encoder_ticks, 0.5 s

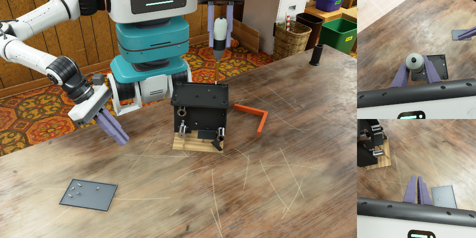R joints 65 68 -69 104 -85 60 -12, 512 -252 143, 30 46 -84, 70 -71 -13, 7. L joints 108 39 -75 120 84 -87 60, 466 74 368, 53 -23 -81, -39 -92 0, 37. Torso joints 346. Base. Camera 1245 -359 798, -73 28 -63, 37 93 -1
2788,2823,1267,3231,1076,2726,1911,7,3271,2487,1196,3408,3007,1058,2726,37,346,0,0,2048

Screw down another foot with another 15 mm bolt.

2852,2723,1210,3077,999,2951,1967,9,3257,2584,1196,3484,3018,1073,2707,27,348,0,0,2048
